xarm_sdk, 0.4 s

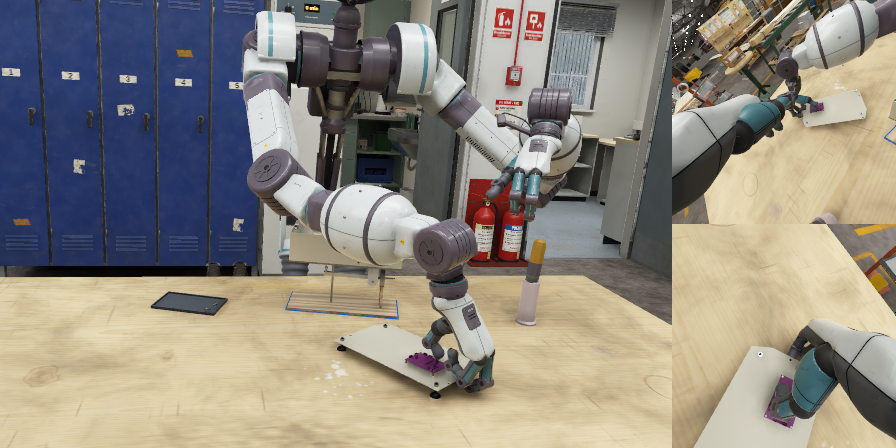R 781 98 18, -44 -16 -88, 74 50 -46, 29, tips 24 25 133, 24 94 136, 8 55 93. L 598 302 274, 0 0 -100, -87 50 0, 0, tips 83 -118 99, 33 -101 130, 7 -105 137. Base. Camera 1734 -310 532, -95 18 -24, 17 98 6
right.set_servo_cartesian([781.5, 98.5, 18.2, -152.8, -6.1, 121.2])
right.set_gripper_position(205)
right.move_thumb(24.3, 25.0, 133.2)
right.move_index(24.1, 93.6, 136.2)
right.move_middle(8.2, 54.5, 92.7)
left.set_servo_cartesian([598.1, 301.9, 273.6, -179.9, -0.2, -119.7])
left.set_gripper_position(0)
left.move_thumb(83.0, -118.0, 98.6)
left.move_index(33.4, -100.7, 129.6)
left.move_middle(6.7, -105.1, 137.3)
base.move(0.0, 0.0, 0.0)

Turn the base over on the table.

right.set_servo_cartesian([776.7, 95.1, 25.4, -152.9, -6.2, 121.2])
right.set_gripper_position(195)
right.move_thumb(24.0, 24.8, 133.0)
right.move_index(25.1, 90.0, 134.6)
right.move_middle(8.0, 54.4, 92.5)
left.set_servo_cartesian([598.1, 301.9, 273.7, -179.9, -0.1, -119.7])
left.move_thumb(82.9, -117.5, 98.5)
left.move_index(33.6, -100.7, 129.3)
base.move(-0.2, -0.2, 0.0)
